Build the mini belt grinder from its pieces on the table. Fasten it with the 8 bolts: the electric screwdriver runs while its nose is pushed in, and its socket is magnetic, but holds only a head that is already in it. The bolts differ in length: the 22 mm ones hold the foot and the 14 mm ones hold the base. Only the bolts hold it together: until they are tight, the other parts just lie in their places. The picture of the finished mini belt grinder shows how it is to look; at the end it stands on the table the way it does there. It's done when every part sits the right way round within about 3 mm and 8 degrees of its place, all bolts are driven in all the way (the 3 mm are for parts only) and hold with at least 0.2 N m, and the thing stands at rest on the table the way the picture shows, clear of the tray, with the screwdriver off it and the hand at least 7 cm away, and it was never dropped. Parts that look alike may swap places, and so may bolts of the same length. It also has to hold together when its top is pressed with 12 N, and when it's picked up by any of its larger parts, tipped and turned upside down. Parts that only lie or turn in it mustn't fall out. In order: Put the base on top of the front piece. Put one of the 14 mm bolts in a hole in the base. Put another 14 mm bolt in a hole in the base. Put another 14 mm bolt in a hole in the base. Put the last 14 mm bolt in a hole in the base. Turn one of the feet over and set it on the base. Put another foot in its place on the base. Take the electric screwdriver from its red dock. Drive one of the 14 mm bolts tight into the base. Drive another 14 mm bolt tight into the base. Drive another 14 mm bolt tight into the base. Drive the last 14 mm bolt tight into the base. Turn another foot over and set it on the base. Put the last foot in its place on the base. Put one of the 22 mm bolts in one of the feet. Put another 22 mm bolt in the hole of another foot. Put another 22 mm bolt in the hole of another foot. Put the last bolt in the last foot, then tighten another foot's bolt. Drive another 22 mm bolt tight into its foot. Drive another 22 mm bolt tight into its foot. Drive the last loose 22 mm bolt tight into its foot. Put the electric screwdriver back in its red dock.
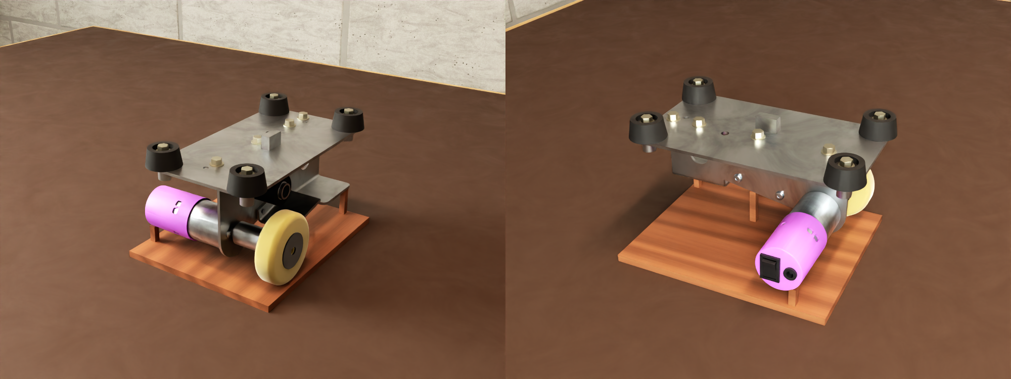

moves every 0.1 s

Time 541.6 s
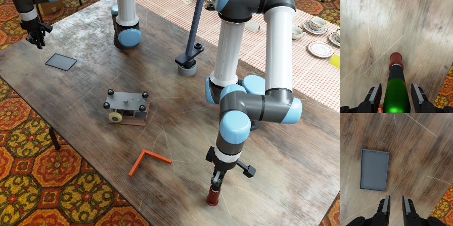C551 R346727540500600500473500404019 L542722360498600500453499412046

L499471500
L500465500
L500466500
L500470500
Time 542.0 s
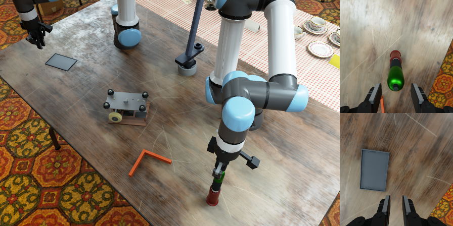C551 R346727540500600500473500404019 L542708360498600499453498412046

L500477500
L500484500
L500491500
hold
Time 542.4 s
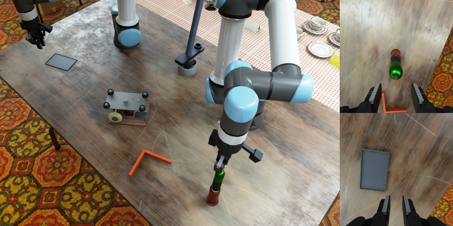C551 R346727540500600500473500404019 L542700360498600500453499412046

hold
hold
hold
hold
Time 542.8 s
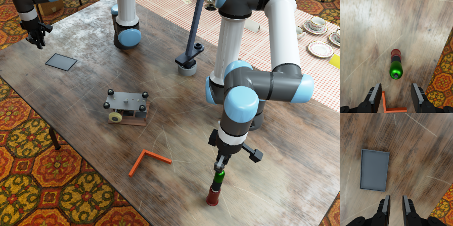C551 R346727540500600500473500404019 L542700360498600500453499412046

hold
hold
hold
hold
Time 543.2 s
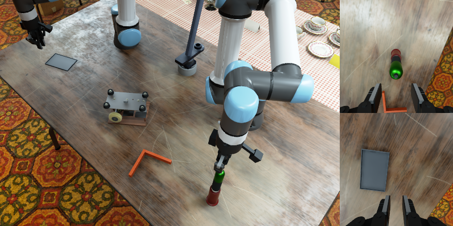C551 R346727540500600500473500404019 L542700360498600500453499412046

done
